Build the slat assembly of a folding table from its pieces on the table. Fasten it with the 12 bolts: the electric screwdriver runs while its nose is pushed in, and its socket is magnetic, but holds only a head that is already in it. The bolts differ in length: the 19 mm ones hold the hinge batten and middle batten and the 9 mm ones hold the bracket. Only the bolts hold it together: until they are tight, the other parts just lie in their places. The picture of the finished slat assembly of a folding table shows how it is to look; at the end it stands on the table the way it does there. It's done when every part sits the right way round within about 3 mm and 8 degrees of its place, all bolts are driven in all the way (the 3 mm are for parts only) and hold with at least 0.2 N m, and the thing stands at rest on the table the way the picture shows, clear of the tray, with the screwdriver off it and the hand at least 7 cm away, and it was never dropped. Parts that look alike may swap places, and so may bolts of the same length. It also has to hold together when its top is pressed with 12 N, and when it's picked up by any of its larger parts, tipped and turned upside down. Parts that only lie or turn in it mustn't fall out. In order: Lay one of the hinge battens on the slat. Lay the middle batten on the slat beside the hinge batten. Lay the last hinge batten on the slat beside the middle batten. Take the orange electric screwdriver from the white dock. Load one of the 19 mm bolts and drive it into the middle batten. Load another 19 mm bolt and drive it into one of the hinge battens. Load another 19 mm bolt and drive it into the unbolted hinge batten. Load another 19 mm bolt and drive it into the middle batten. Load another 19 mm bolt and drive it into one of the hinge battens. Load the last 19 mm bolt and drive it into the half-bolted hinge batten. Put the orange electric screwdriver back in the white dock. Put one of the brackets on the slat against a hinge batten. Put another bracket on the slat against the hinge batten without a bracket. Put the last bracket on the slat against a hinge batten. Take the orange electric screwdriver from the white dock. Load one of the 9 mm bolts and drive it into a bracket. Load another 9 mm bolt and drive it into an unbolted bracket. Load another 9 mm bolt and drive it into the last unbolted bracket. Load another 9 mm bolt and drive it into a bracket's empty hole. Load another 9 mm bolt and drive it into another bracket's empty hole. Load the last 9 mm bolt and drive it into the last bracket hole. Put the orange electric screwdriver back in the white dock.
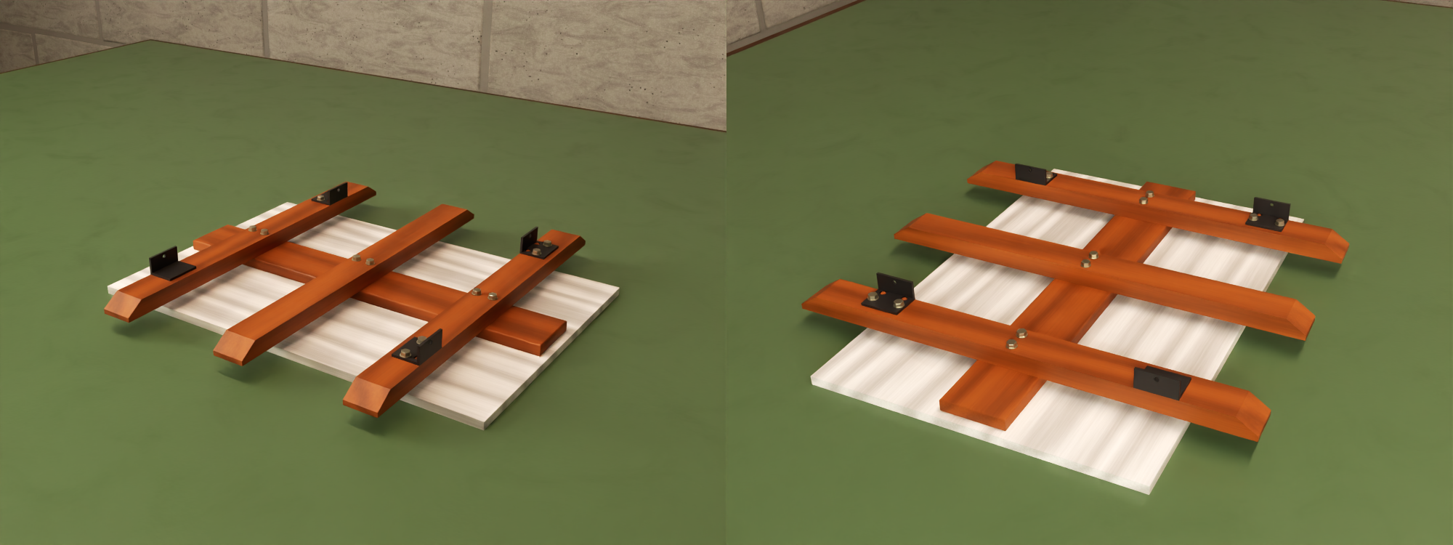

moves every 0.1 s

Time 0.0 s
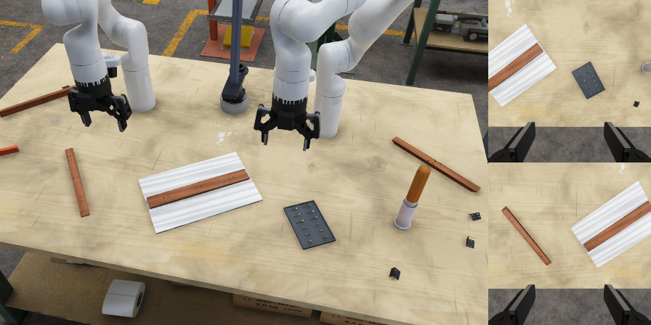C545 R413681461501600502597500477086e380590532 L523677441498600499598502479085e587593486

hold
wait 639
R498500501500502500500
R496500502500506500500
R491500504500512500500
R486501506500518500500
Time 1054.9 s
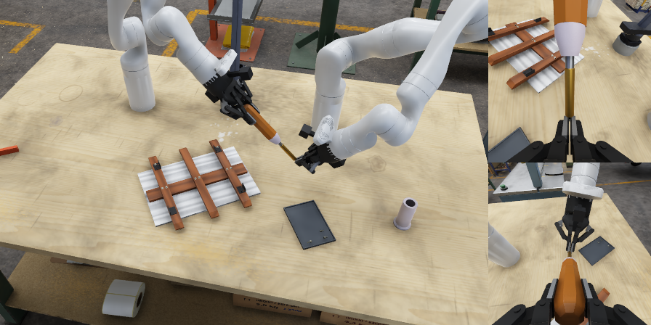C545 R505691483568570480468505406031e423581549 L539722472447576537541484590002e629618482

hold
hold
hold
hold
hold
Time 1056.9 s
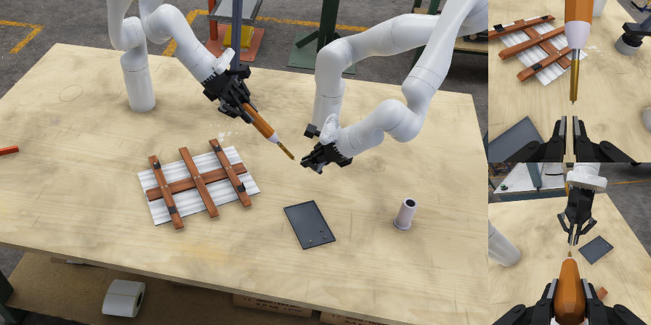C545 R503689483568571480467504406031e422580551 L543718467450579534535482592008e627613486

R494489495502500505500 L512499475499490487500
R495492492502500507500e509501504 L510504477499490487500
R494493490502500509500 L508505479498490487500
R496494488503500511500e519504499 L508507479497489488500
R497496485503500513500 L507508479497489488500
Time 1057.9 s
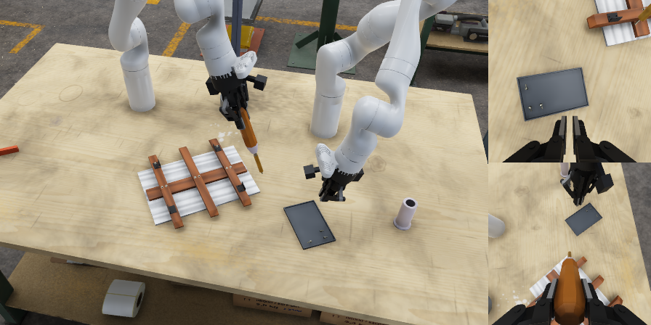C545 R498684469527596492466502406031e444588543 L552727441483598511484486598008e599599482

R497506479504500517500 L506518479493485486500e448490493
R499510483504500514500 L505520482493487488500
R499513487503500512500 L504522486494489490500
R500515492502500507500 L503521492496493493500
R501514496500500503500 L501518496497497497500
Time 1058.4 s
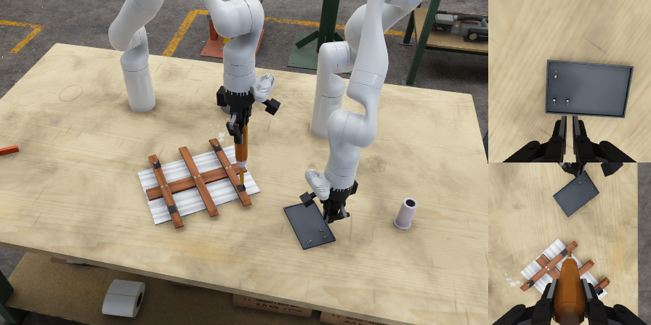C545 R498689461503600499466500406031e458602529 L554738432500600499461501592008e579598476

R500509499 L500513499
R500505501 L501509501
L499504501500500499500
hold
hold
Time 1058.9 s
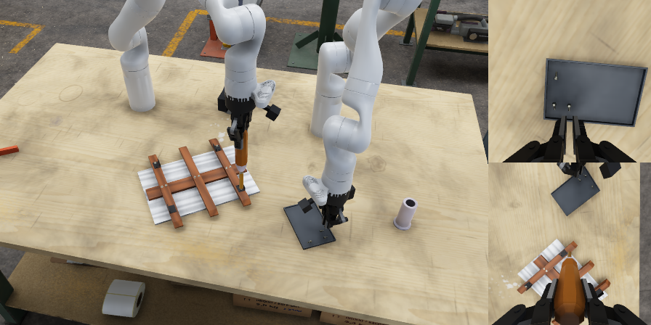C545 R497692461502600498466499406031e458602529 L554742432502600498461502592008e577600474

hold
hold
hold
hold
hold
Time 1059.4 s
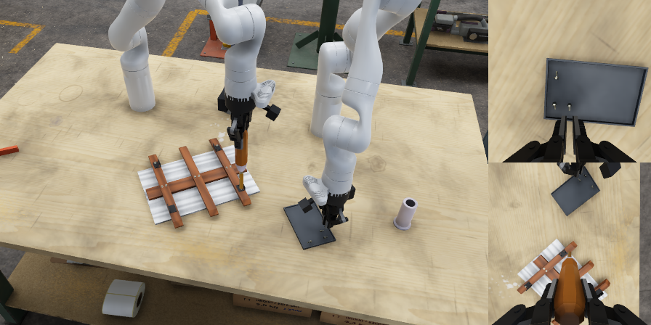C545 R497692461502600498466499406031e458602529 L554742432502600498461503592008e577600474

hold
hold
hold
hold
hold
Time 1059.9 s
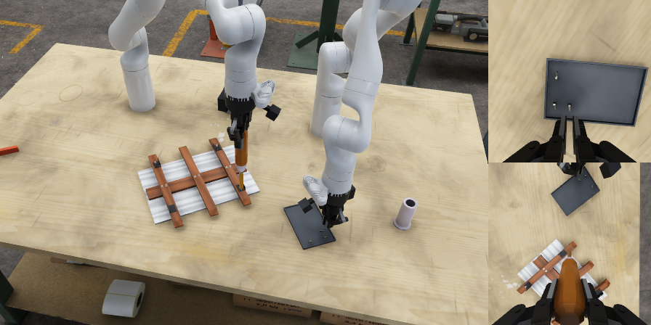C545 R497692461502600498466499406031e458602529 L554742432502600498461503592008e577600474

hold
hold
hold
hold
hold
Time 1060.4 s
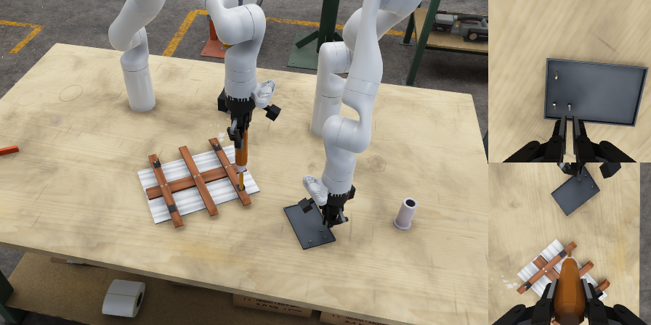C545 R497692461502600498466499406031e458602529 L554742432502600498461503592008e577600474

hold
hold
hold
hold
hold
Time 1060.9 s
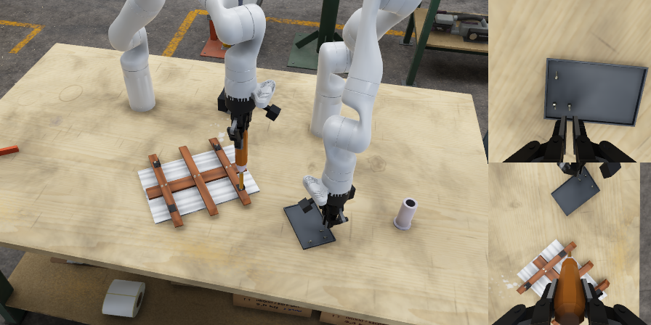C545 R497692461502600498466499406031e458602529 L554742432502600498461503592008e577600474

hold
hold
hold
hold
hold
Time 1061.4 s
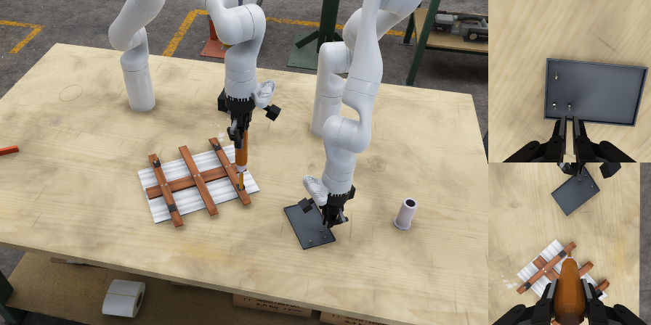C545 R497692461502600498466499406031e458602529 L554742432502600498461503592008e577600474

hold
hold
hold
hold
hold
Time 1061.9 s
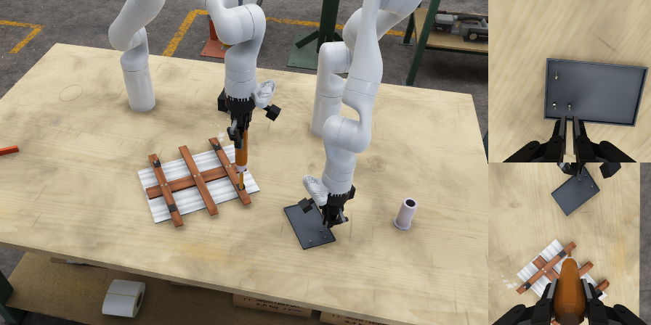C545 R497692461502600498466499406031e458602529 L554742432502600498461503592008e577600474

hold
hold
hold
hold
hold
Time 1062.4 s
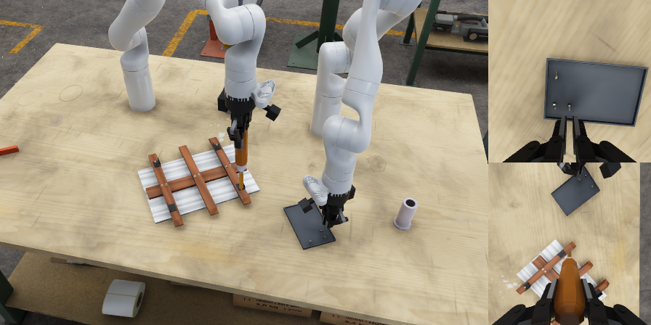C545 R497692461502600498466499406031e458602529 L554742432502600498461503592008e577600474

hold
hold
hold
hold
hold
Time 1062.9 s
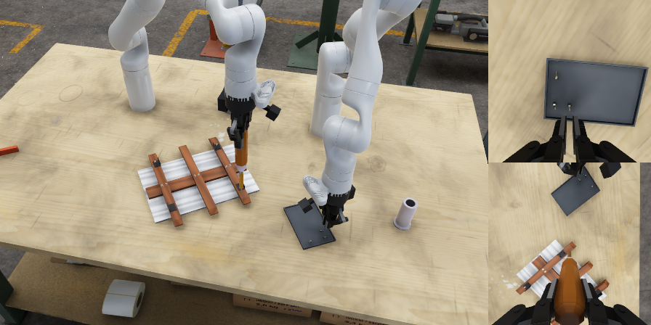C545 R497692461502600498466499406031e458602529 L554742432502600498461503592008e577600474

hold
hold
hold
hold
hold
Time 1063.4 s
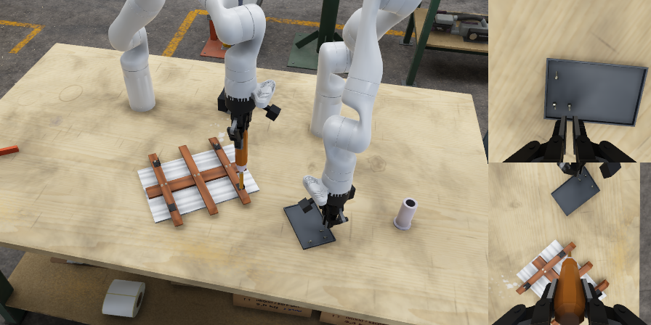C545 R497692461502600498466499406031e458602529 L554742432502600498461503592008e577600474

hold
hold
hold
hold
hold
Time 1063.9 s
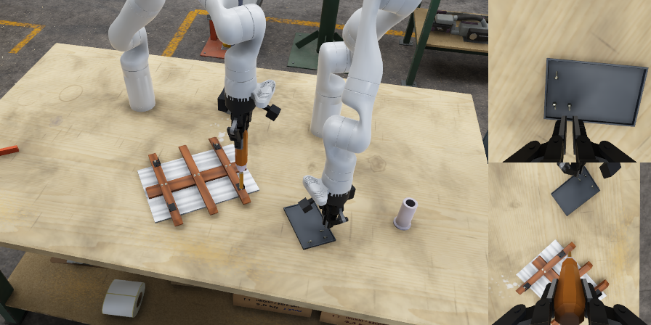C545 R497692461502600498466499406031e458602529 L554742432502600498461503592008e577600474

hold
hold
hold
hold
hold
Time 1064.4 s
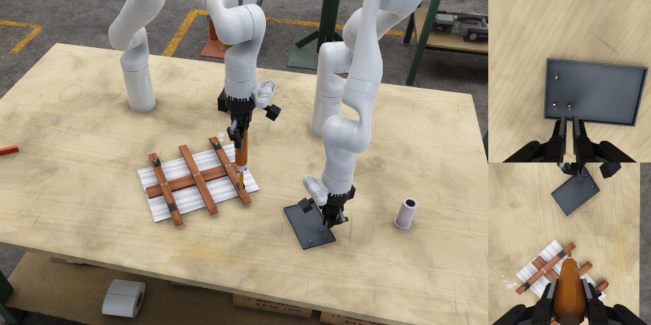C545 R497692461502600498466499406031e458602529 L554742432502600498461503592008e577600474

hold
hold
hold
hold
hold
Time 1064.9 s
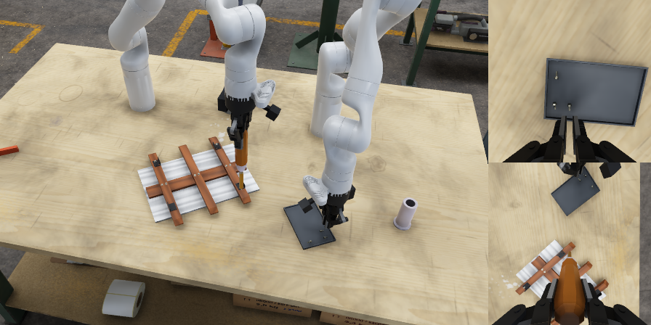C545 R497692461502600498466499406031e458602529 L554742432502600498461503592008e577600474

hold
hold
hold
hold
hold
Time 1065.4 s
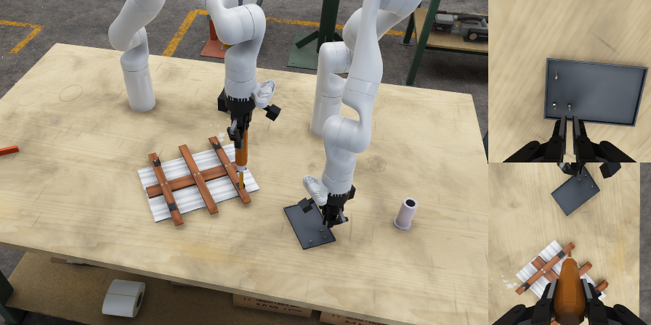C545 R497692461502600498466499406031e458602529 L554742432502600498461503592008e577600474

hold
hold
hold
hold
hold
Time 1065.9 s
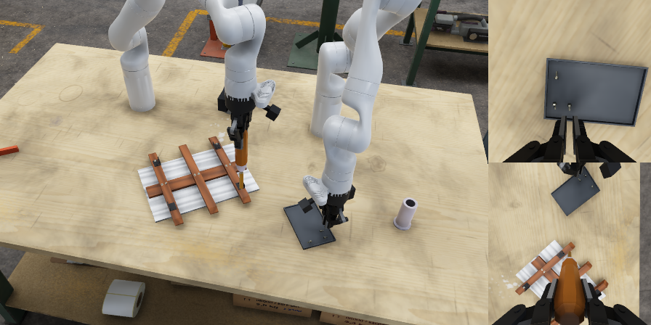C545 R497692461502600498466499406031e458602529 L554742432502600498461503592008e577600474

hold
hold
hold
hold
hold
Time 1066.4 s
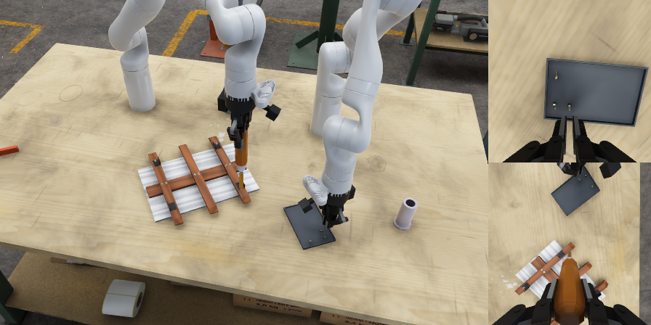C545 R497692461502600498466499406031e458602529 L554742432502600498461503592008e577600474

hold
hold
hold
hold
hold
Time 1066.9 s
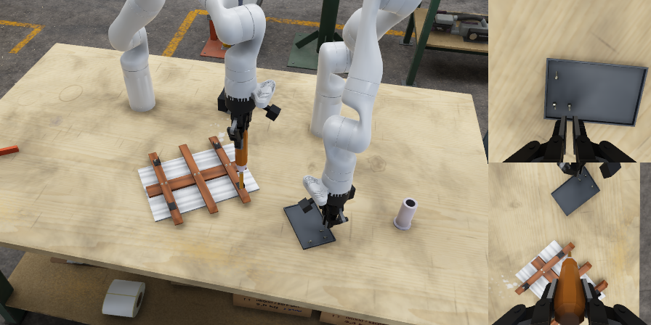C545 R497692461502600498466499406031e458602529 L554742432502600498461503592008e577600474

hold
hold
hold
hold
hold
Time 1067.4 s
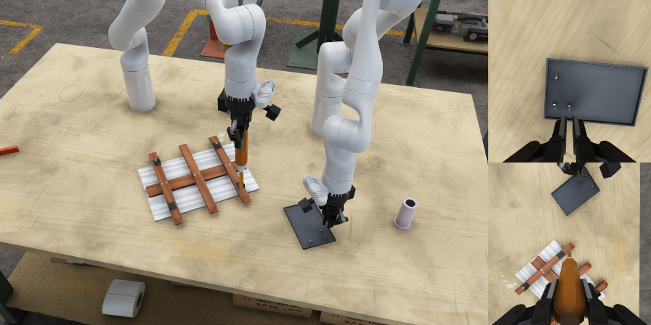C545 R497692461502600498466499406031e458602529 L554742432502600498461503592008e577600474

hold
hold
hold
hold
hold
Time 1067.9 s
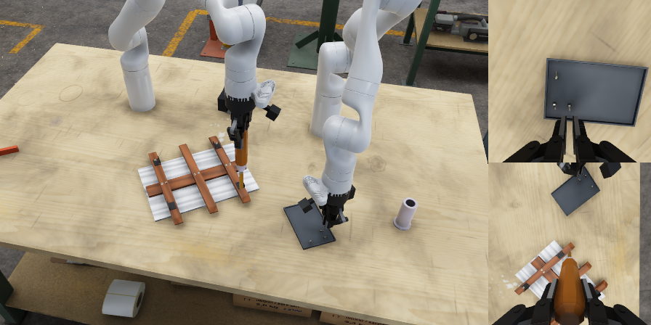C545 R497692461502600498466499406031e458602529 L554742432502600498461503592008e577600474

hold
hold
hold
hold
hold
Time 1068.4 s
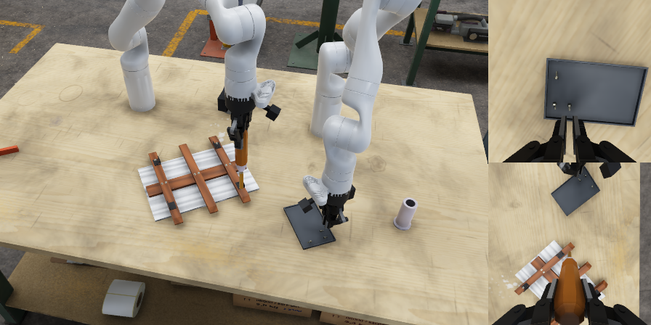C545 R497692461502600498466499406031e458602529 L554742432502600498461503592008e577600474

hold
hold
hold
hold
hold
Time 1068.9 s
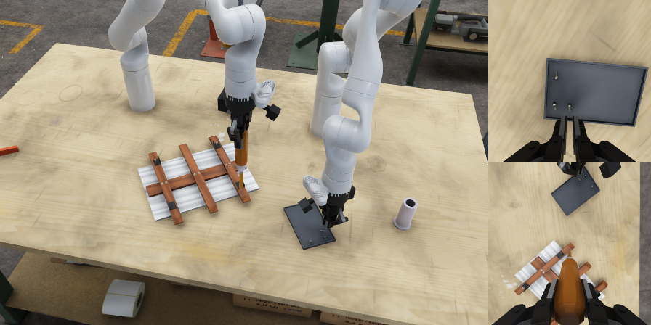C545 R497692461502600498466499406031e458602529 L554742432502600498461503592008e577600474

hold
hold
hold
hold
hold
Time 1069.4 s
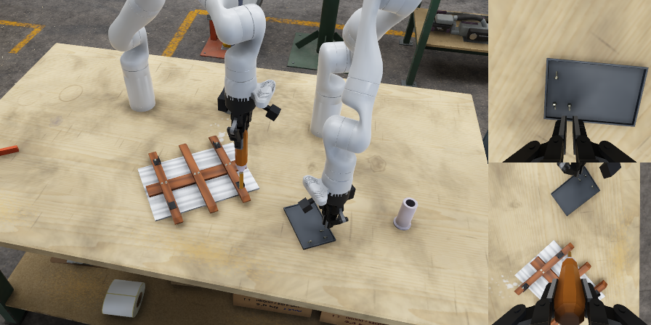C545 R497692461502600498466499406031e458602529 L554742432502600498461503592008e577600474

hold
hold
hold
hold
hold
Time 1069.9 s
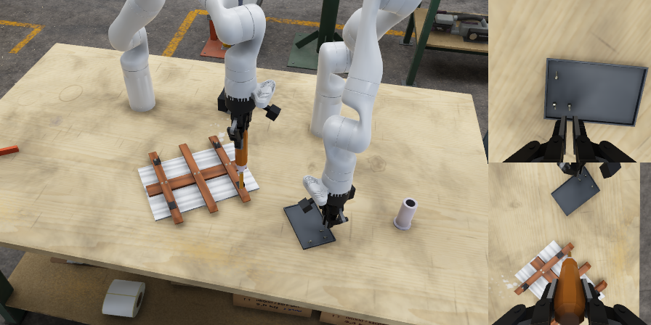C545 R497692461502600498466499406031e458602529 L554742432502600498461503592008e577600474

hold
hold
hold
hold
hold
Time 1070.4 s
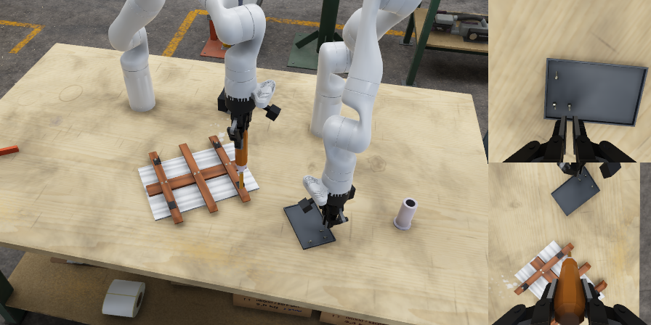C545 R497692461502600498466499406031e458602529 L554742432502600498461503592008e577600474

hold
R500496500
R499493501
R498489505
R498488511
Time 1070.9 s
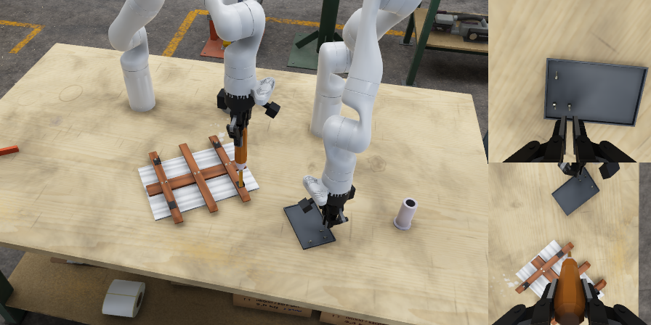C545 R497690462502600498466499406031e458601530 L554742432502600498461502592008e577600474

R497491517
R495496520
R495501517501500500500
R497504512
R499507507
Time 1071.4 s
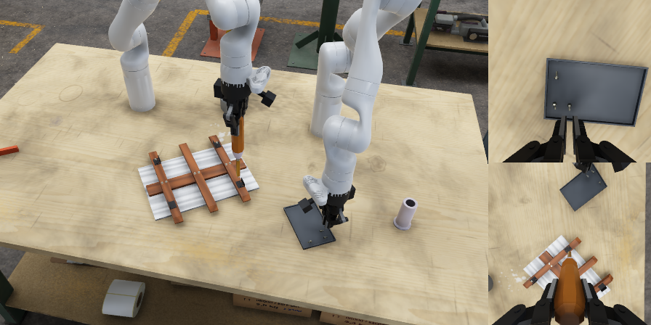C545 R495689470503600499466500406031e454596536 L554742432502600498461502592008e577600474

R500508503
R500506500
R500504500
hold
hold
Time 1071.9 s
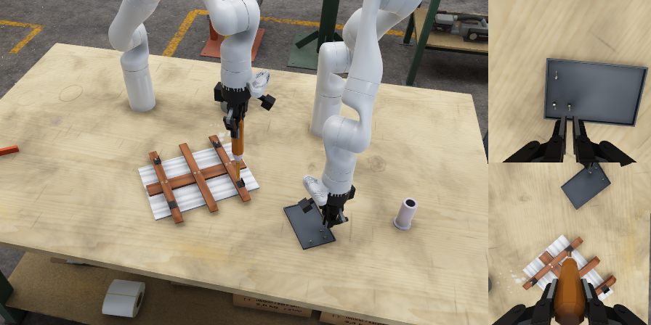C545 R495692471503600499466500406031e455596536 L554742432502600498461502592008e577600474

hold
hold
hold
hold
hold
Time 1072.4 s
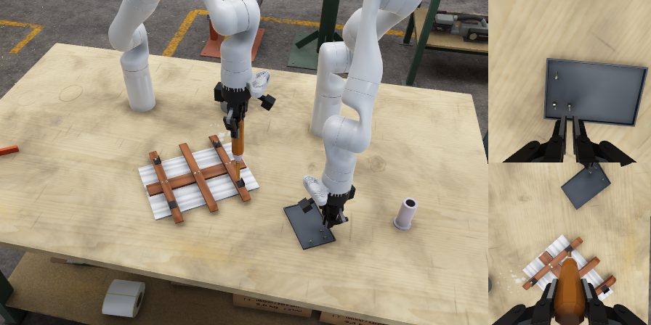C545 R495692471503600499466500406031e455596536 L554742432502600498461503592008e577600474

hold
hold
hold
hold
hold
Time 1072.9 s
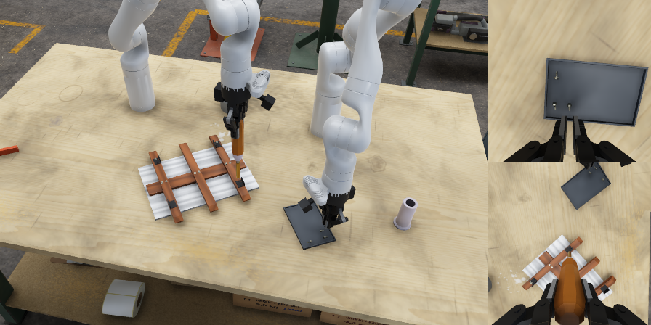C545 R495692471503600499466500406031e455596536 L554742432502600498461503592008e577600474

hold
hold
hold
hold
hold
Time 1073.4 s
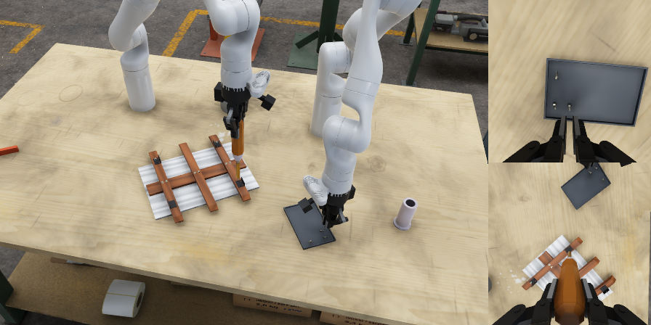C545 R495692471503600499466500406031e455596536 L554742432502600498461502592008e577600474

hold
hold
hold
hold
hold
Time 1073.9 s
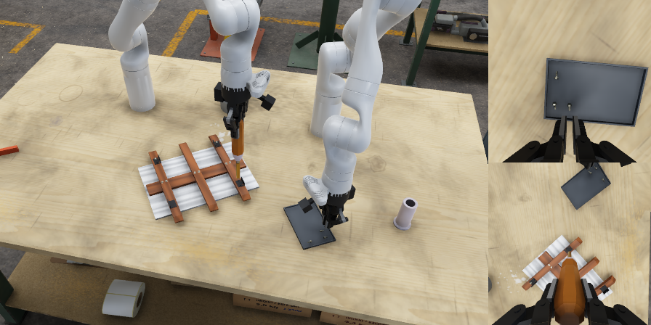C545 R495692471503600499466500406031e455596536 L554742432502600498461502592008e577600474

hold
hold
hold
hold
hold
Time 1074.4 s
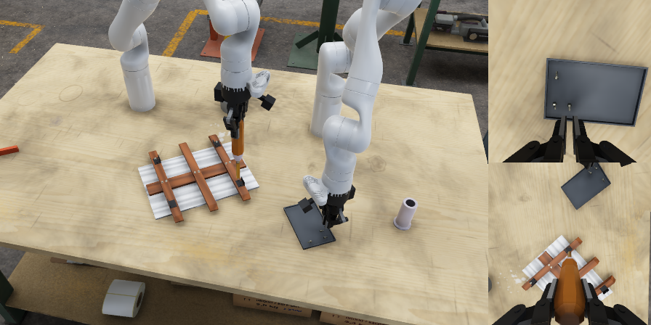C545 R495692471503600499466500406031e455596536 L554742432502600498461502592008e577600474

hold
hold
hold
hold
hold
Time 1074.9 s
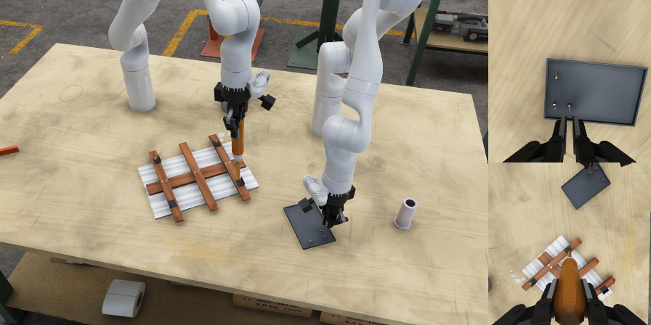C545 R495692471503600499466500406031e455596536 L554742432502600498461502592008e577600474

hold
hold
hold
hold
hold
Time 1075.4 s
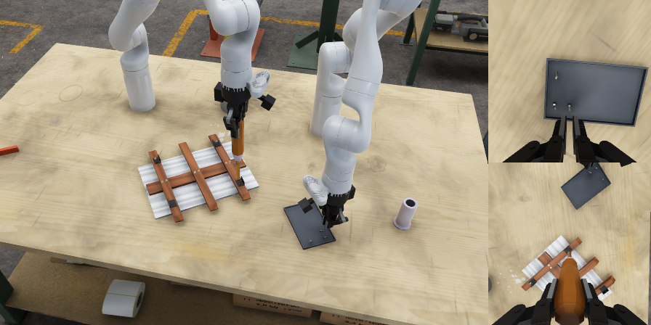C545 R495692471503600499466500406031e455596536 L554742432502600498461502592008e577600474

hold
hold
hold
hold
hold
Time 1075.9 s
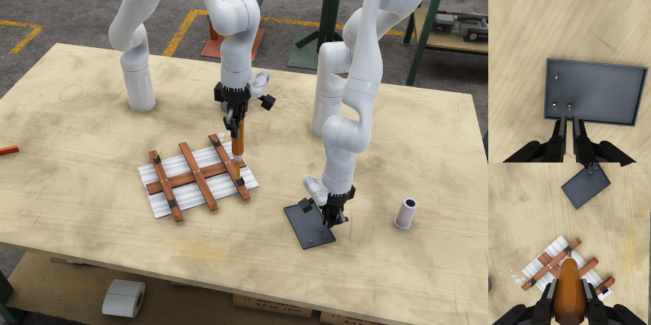C545 R495692471503600499466500406031e455596536 L554742432502600498461502592008e577600474

hold
hold
hold
hold
hold
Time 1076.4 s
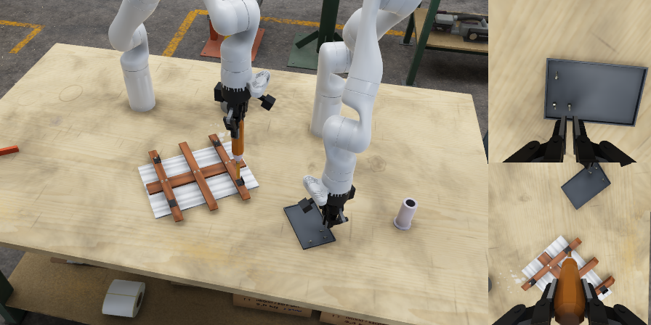C545 R495692471503600499466500406031e455596536 L554742432502600498461502592008e577600474

hold
hold
hold
hold
hold
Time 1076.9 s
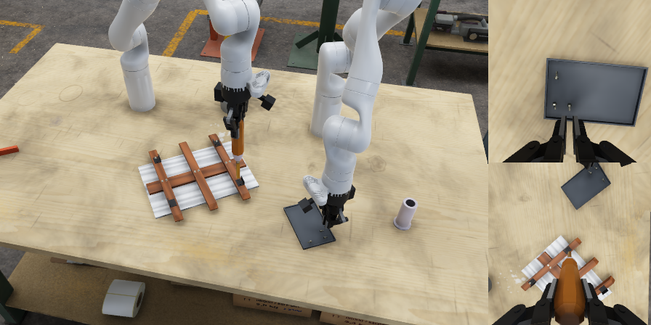C545 R495692471503600499466500406031e455596536 L554742432502600498461502592008e577600474

hold
hold
hold
hold
hold
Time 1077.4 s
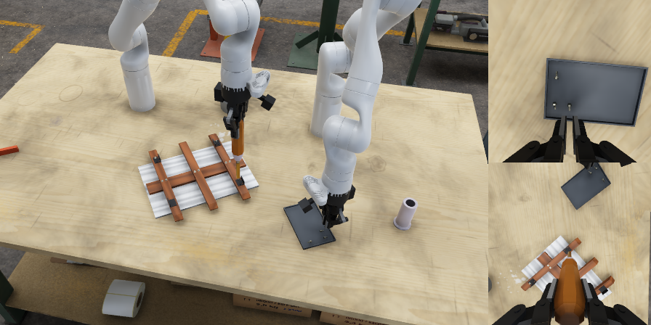C545 R495692471503600499466500406031e455596536 L554742432502600498461502592008e577600474

hold
hold
hold
hold
hold
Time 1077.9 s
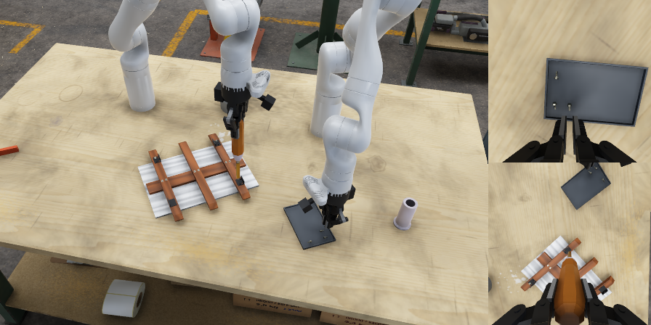C545 R495692471503600499466500406031e455596536 L554742432502600498461502592008e577600474

hold
hold
hold
hold
hold
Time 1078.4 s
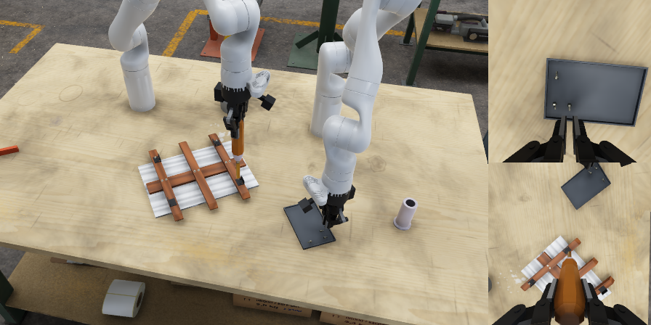C545 R495692471503600499466500406031e455596536 L554742432502600498461502592008e577600474

hold
hold
hold
hold
hold
